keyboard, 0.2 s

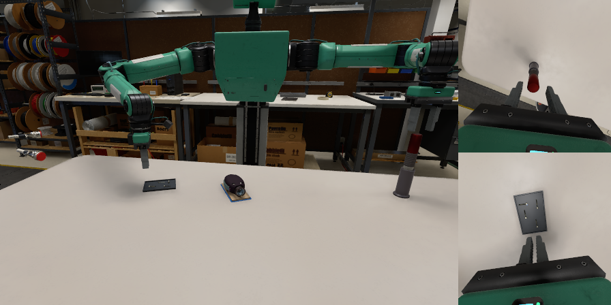R -295 320 797, 0 100 -1, 24 -1 -97, 8. L 591 169 732, 0 100 0, -100 0 -10, 50. Base. Camera 1170, 0 33 95, 100 0 0

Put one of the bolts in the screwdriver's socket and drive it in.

L> d1 f17 w5
